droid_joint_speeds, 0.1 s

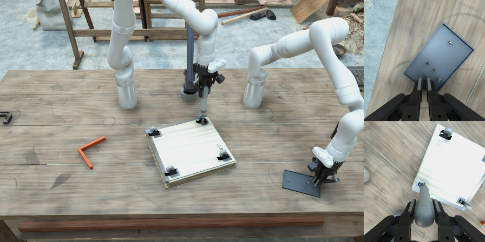R joints 48 21 -19 95 9 64 -26, 269 52 1005, 3 2 -100, 68 -73 0, 34. L joints -21 50 1 81 -12 50 99, 595 493 809, 5 -13 -99, -94 -34 0, 8. Camera 1311 -56 1812, -73 1 -69, 1 100 0

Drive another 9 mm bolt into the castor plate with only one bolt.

[-0.01, 0.01, 0.00, 0.03, 0.00, -0.04, 0.01, 0.71, 0.05, 0.06, -0.01, 0.02, -0.01, -0.09, -0.04, 0.89]
